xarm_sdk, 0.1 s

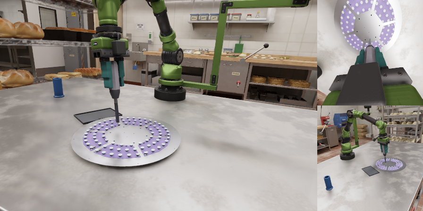R 483 -9 153, 4 12 -99, 96 -27 1, 30. Camera 933 319 263, -88 -36 -30, -39 92 5
arm.set_servo_cartesian([483.3, -8.9, 152.8, 179.6, -7.1, 74.2])
arm.set_gripper_position(275)

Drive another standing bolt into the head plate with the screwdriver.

arm.set_servo_cartesian([513.4, 32.8, 154.5, 179.1, -5.2, 79.5])
arm.set_gripper_position(6)
